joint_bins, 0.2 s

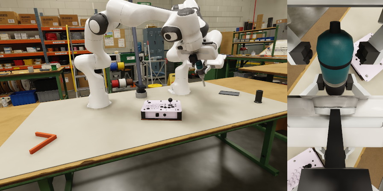R joints 12 33 36 87 18 59 -86, 548 166 1078, -28 49 -82, 86 50 0, 52. L joints 30 -11 -14 147 77 29 -110, 529 197 1029, 36 -62 -70, -87 -50 0, 33. Camera 1278 -384 1172, -91 29 -29, 32 95 -5

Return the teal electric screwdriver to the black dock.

128 128 128 128 128 128 128 183 128 128 128 128 128 128 128 1
